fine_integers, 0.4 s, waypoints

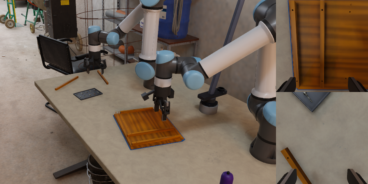R 370 -657 828, 0 0 -100, 76 -65 0, 83. L 381 48 870, 0 0 -100, -26 -97 0, 85. Camera 1157 989 1547, -51 -75 -43, -83 55 4
37034,-65717,82805,-28484,-13212,-3,8292,38094,4849,86991,-31141,4074,-56,8506

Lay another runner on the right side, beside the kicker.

36929,-65747,82710,-28492,-13336,-36,8293,38077,4852,87177,-31131,4076,-24,8540
